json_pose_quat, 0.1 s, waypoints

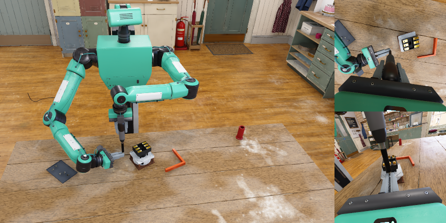R 578 -53 122, -43 87 -23, 90 44 -1, 3. L 572 -44 288, 0 0 -100, 0 100 0, 35. Base. Camera 1636 -33 1166, -80 16 -58, 16 99 5
{"right": {"position": [0.578, -0.053, 0.122], "rotation": [0.527, -0.416, -0.666, -0.326], "gripper": 0.003}, "left": {"position": [0.572, -0.044, 0.288], "rotation": [0.002, 0.000, 1.000, 0.002], "gripper": 0.035}, "base": [0.000, 0.000, 0.000]}

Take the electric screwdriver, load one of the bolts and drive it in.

{"right": {"position": [0.579, -0.053, 0.129], "rotation": [0.525, -0.418, -0.667, -0.323], "gripper": 0.000}, "left": {"position": [0.572, -0.044, 0.287], "rotation": [0.002, -0.006, 1.000, 0.004], "gripper": 0.025}}
